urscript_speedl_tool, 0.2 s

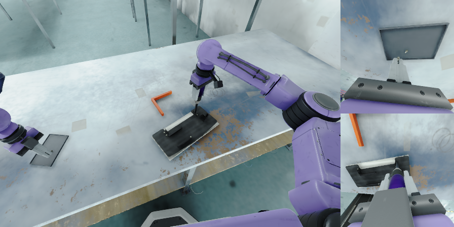R 129 483 491, -1 100 2, 79 0 62, 37. L -512 589 256, 24 97 -9, 34 0 94, 2. Base. Camera 633, 0 78 62, 100 0 0

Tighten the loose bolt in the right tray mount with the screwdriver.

speedl(in_tool([0.000, 0.000, 0.000, 0.00, 0.00, 0.00]), a=5) # right
rq_move(253) # right
speedl(in_tool([0.000, 0.000, 0.000, 0.00, 0.00, 0.00]), a=5) # left
rq_move(241) # left
set_base([0.000, 0.000, 0.00])
